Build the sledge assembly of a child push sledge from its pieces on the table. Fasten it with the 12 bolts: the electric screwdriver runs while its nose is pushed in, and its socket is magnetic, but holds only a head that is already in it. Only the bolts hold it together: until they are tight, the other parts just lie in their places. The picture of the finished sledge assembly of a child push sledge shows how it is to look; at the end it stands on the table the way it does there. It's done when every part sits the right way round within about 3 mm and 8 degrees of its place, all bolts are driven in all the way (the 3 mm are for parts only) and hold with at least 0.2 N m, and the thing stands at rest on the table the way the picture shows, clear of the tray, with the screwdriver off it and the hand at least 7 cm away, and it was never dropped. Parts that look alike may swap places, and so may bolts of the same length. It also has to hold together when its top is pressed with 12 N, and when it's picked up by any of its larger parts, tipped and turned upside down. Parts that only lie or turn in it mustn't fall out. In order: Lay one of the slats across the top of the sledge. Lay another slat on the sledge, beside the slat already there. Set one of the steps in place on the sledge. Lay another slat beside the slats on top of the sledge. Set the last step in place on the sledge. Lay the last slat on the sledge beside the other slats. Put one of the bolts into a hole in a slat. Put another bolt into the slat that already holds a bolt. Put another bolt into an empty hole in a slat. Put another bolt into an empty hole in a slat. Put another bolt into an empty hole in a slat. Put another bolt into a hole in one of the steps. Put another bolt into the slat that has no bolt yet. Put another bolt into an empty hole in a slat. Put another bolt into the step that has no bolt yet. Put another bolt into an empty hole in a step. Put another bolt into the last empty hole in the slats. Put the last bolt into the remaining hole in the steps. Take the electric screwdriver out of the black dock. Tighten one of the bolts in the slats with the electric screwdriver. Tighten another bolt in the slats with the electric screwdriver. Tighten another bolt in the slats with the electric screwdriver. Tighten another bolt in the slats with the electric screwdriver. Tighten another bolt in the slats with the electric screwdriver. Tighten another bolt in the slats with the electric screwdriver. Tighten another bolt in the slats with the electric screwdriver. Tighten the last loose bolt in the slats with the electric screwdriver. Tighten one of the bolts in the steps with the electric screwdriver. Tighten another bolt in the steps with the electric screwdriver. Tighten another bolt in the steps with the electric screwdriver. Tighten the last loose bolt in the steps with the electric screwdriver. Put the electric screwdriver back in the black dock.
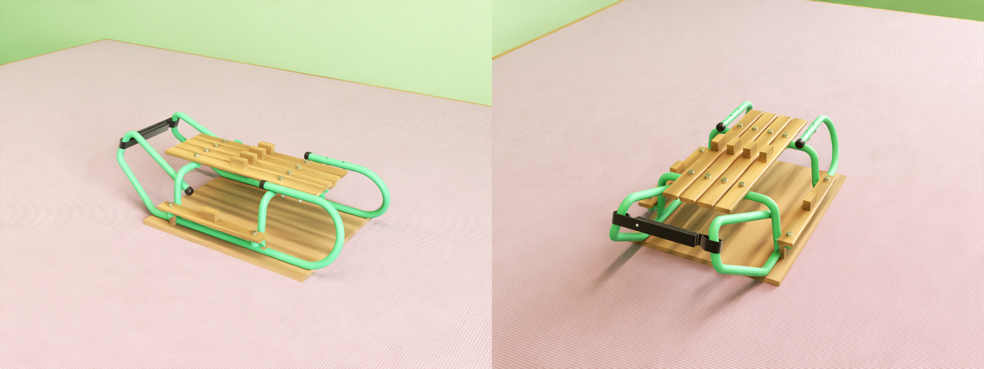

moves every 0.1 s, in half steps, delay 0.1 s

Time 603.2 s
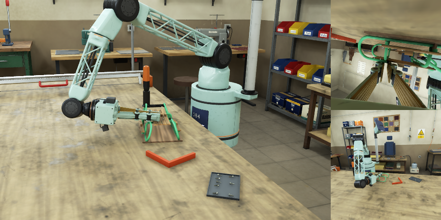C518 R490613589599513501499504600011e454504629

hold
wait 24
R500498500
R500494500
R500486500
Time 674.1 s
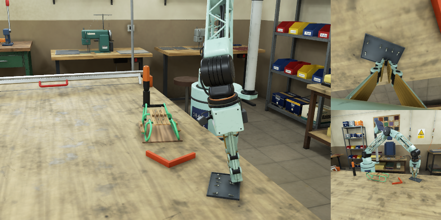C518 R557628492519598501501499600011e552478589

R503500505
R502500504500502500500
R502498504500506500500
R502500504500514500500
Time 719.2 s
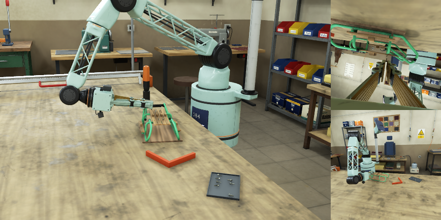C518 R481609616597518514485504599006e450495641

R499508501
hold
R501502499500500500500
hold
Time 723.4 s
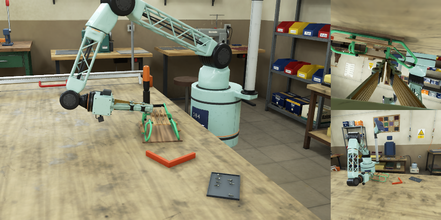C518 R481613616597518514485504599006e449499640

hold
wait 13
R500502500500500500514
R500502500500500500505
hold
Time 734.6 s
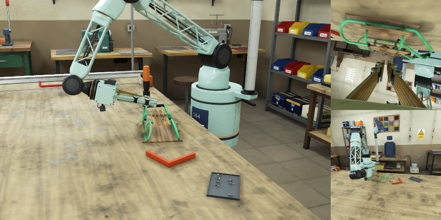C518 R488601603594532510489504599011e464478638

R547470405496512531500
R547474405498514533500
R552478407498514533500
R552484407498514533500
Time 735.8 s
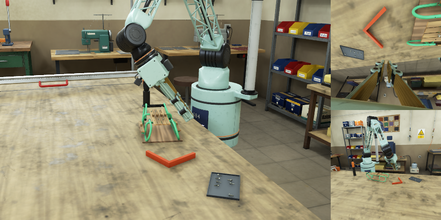C518 R523598542552585496509499600011e521449624

R549542407500512533500
R549548410500512530500
R549550412500512530500
R548552414502512531500
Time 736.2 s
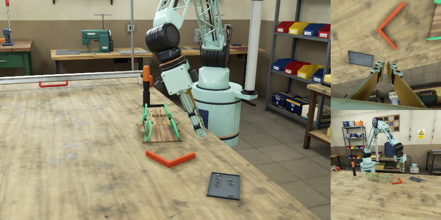C518 R534607522532595497516498599011e535454612

R549550415503510530500
R545548420503508530500
R541548424502508528500
R535544434501508523500
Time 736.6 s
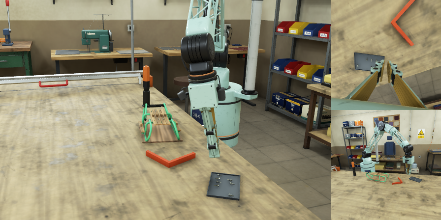C518 R544617505512599501522497597011e550465598

R524540449500506518500
R513532471
R508524488497502506500
R501516496
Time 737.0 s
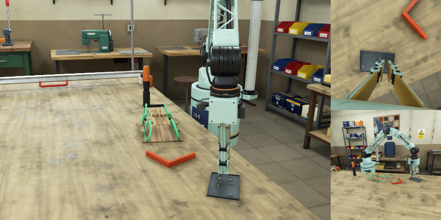C518 R549625496501600503526497597011e556473592

hold
hold
hold
hold
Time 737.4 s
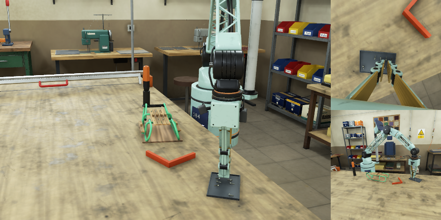C518 R549626496500600502526498596011e556473592

hold
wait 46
R497504500500496500500
R496508502500494500500
R497512503500494500500
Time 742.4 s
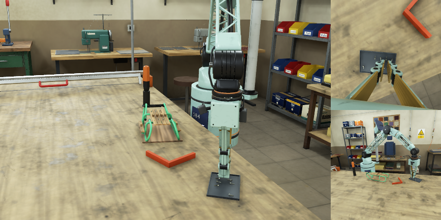C518 R548627496500600502524498597011e556473591

R499514501500496500500
R500514500
R500512500500500500489
R500508500
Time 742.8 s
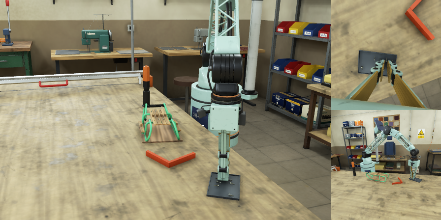C518 R548629496500600502522498597011e556475591

hold
hold
hold
hold
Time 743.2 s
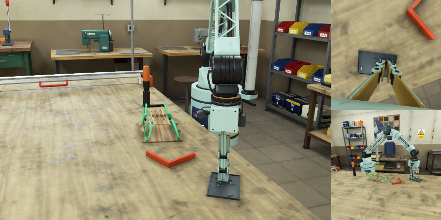C518 R548630496500600502522498597006e556475590

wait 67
R500500500
R499490501
R494474500499498499500
R478450504498498493500
R458436511498498485500
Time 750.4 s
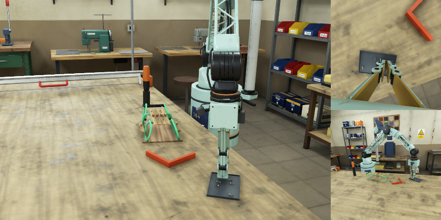C518 R546624496501600501521499598006e554472593

R436434520496496475500
R419444527495496469500
R410448532495496466500
R408450530494494465500
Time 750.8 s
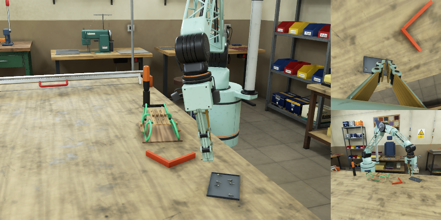C518 R530611502520598497518499598006e537465601

R407452532494494465500
R406454536495494463500
R410458546495494463500
R417464557495494463500
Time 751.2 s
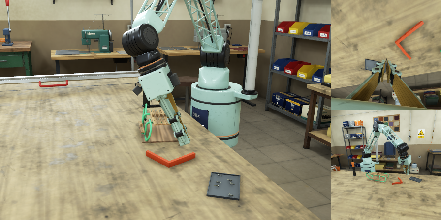C518 R511601510544590494514500599006e515466608

R423476568497494465500
R428486578497494465500
R437494586498494466500
R443500591498492466500
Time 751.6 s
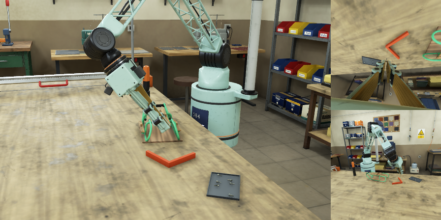C518 R495597526564577492511502599006e496470616

R450506595498492469500
R453510597500492470500
R462512600500494473500
R467518602501492474500
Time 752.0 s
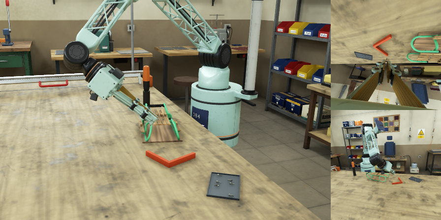C518 R485599547578562492508503600006e480476624

R472520604500492476500
R472520604502492477500
R474522603502492477500
R477524603500492479500
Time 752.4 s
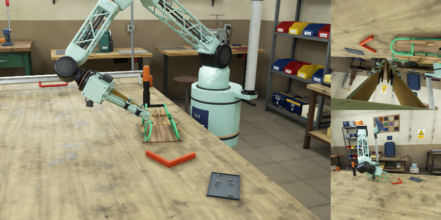C518 R479603569587548494506503600006e467482631

R479524605500492479500
R479526605500492479500
R477528603500492479500
R476528605500492479500
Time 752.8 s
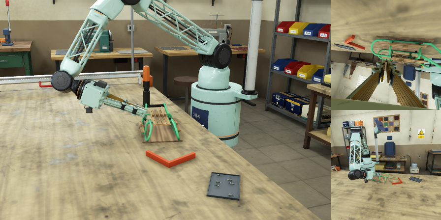C518 R474609591594534495504504600006e454490640

R477526598502492480500
R478524590500492482500
R484524575501492484500
R487524556502492489500
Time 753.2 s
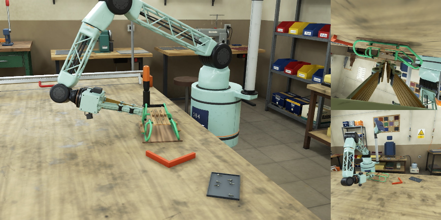C518 R470613609597523497502504600006e445498646

R493522534501494493500
R497518516
R499510507
R500504503
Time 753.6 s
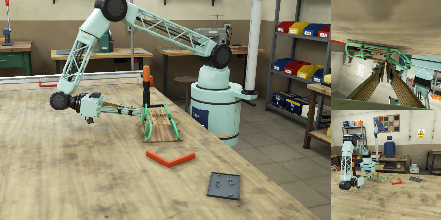C518 R468617615598518499500504600006e440505648

R500502500
R500500500500498500500
R500500500
hold
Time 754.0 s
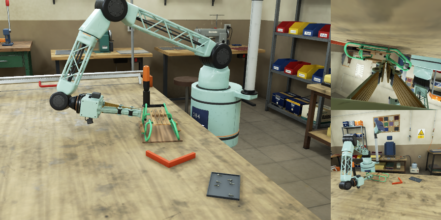C518 R468618615598518501499504600006e440505648

hold
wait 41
R500506500503500500500
R501514499
R501514499503500500500
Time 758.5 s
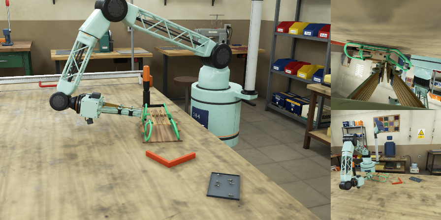C518 R468619615598518501499503600006e440507647

R501510499
R500506500501500501500
hold
hold
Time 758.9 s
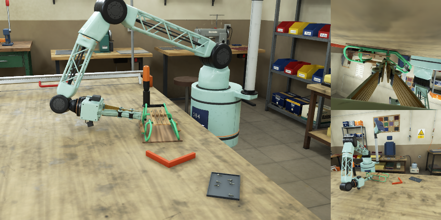C518 R469621615598518501499501600006e439508647

hold
hold
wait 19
R500500500499500501500
R500502500497500503500
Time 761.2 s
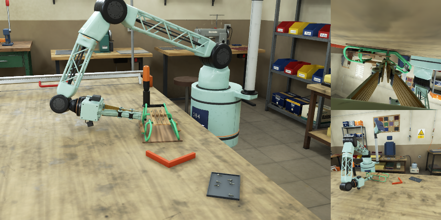C518 R469621615598518501499502600006e439508647

R500504500497500503500
R500506500
hold
R500504500
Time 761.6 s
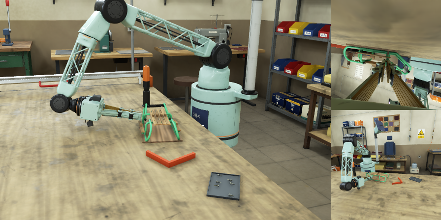C518 R469622615598520501499503600006e439507647

hold
R500504500
R500504500501500499500
R500504500501500496500
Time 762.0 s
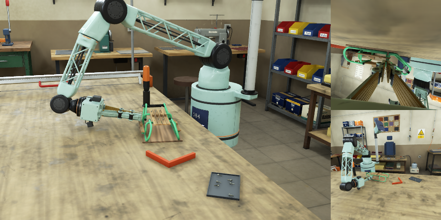C518 R469622615598519501499503600006e439508647

R500504500501500496500
R500504500
R500504500
R500504500
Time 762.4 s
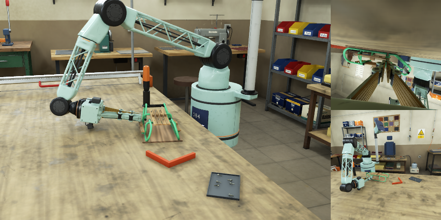C518 R468623615598517501499502600006e438510647

R500504500
hold
hold
hold
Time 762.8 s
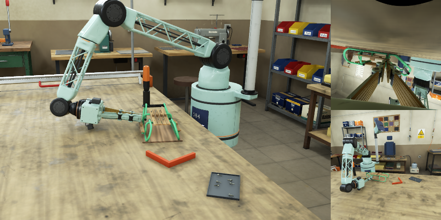C518 R469624615599517501499502600006e438511647

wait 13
R500502500500500500514
R500502500500500500505
hold
hold
hold
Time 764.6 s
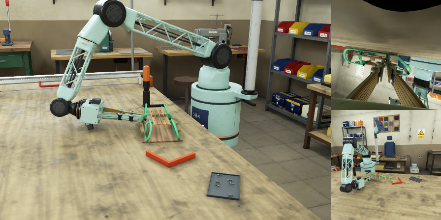C518 R468624615599517501499502600011e438511647

hold
hold
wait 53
R500498500
R500494500
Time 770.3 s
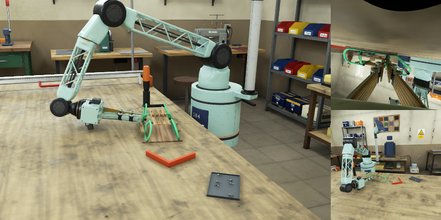C518 R468624615599517501499502600011e438511647

R500486500
R501474499
R505464494500496503500
R513452482499484507500
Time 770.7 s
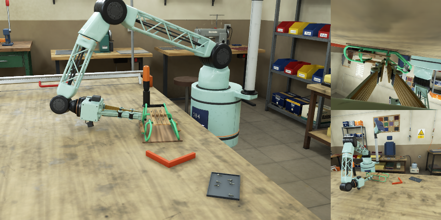C518 R469619615598518502498502600011e440506647

R521446471499474510500
R526450462499468513500
R529458459498464511500
R530460454498464511500
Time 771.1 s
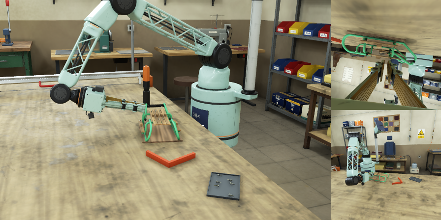C518 R473609608595526519480502598011e450498638

R530460454496464510500
R530458457496464510500
R530460457496466510500
R532460456493466510500
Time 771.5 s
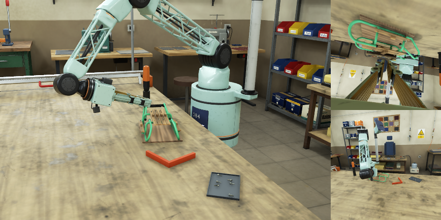C518 R481599597582536545451502587011e471489622

R532460456492466509500
R530460457493466510500
R527460457492466509500
R529460456492464509500
